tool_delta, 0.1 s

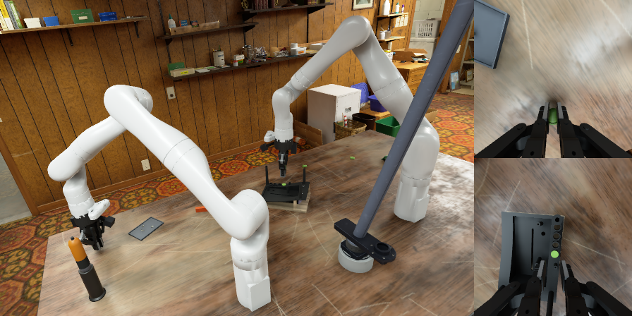R 141 597 1063, -4 100 -6, 26 7 96, 23. L -560 671 779, 0 100 0, -18 0 -98, 10. Camera 708, -4 44 90, 100 9 0

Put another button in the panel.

R510495467506507475500 L513490472502503515490
